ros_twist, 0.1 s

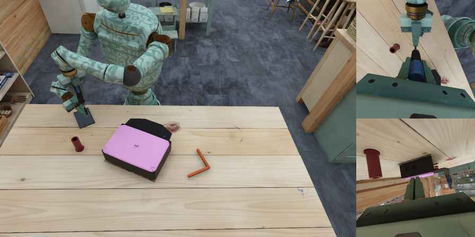R 476 -13 134, 8 87 -49, -100 9 0, 2. L 480 1 316, -2 -2 -100, -95 30 1, 27. Base. Camera 974 799 1083, -59 -28 -76, -48 88 4

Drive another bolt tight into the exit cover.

right_twist: {linear: {x: 0.000, y: 0.000, z: 0.000}, angular: {x: 0.00, y: 0.00, z: 0.00}}
right_gripper: {position: 0.003}
left_twist: {linear: {x: 0.000, y: 0.003, z: -0.007}, angular: {x: 0.00, y: 0.00, z: -0.39}}
left_gripper: {position: 0.000}
cmd_vel: {linear: {x: 0.000, y: 0.000}, angular: {z: 0.00}}
